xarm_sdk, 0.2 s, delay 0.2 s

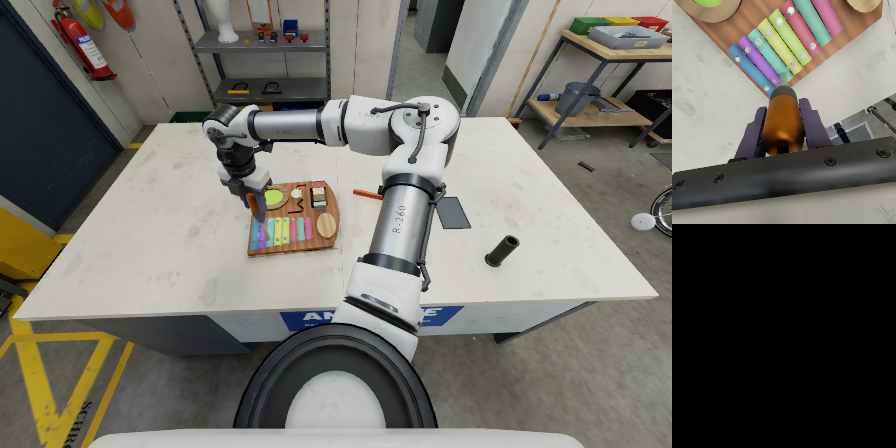R 687 212 198, 0 0 -100, -33 -94 0, 34. Base. Head 0 52. Camera 245 0 683, 62 0 -79, 0 -100 0
arm.set_servo_cartesian([687.4, 211.8, 197.9, 180.0, 0.2, -19.5])
arm.set_gripper_position(265)
base.move(0.0, 0.0, 0.0)
head.move(0.0, 52.0)

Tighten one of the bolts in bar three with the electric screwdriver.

arm.set_servo_cartesian([687.3, 212.5, 191.4, 179.6, -0.2, -19.6])
arm.set_gripper_position(0)
base.move(0.1, -0.2, 0.0)
head.move(-0.1, 52.0)
